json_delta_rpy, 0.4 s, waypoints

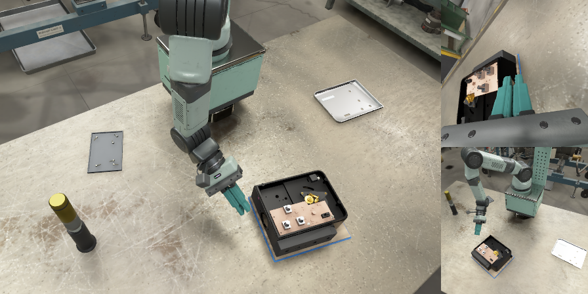R 424 -185 98, 80 19 -57, -21 -81 -55, 6. Camera 662 -489 829, -46 40 -80, 57 82 8

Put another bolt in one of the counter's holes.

{"arm": {"position": {"x": 29.9, "y": 88.2, "z": 17.3}, "rotation": {"roll": -16.6, "pitch": -13.5, "yaw": 15.7}, "grip": 0.00}}
